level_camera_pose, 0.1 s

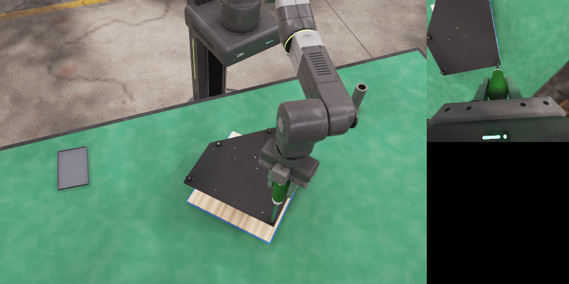R 150 758 417, -1 100 -3, 83 -1 -56, 36. Camera 1057, 0 81 58, 100 0 0
R538689354499600497583499444036

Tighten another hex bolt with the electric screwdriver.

R537690354500600497588499453026
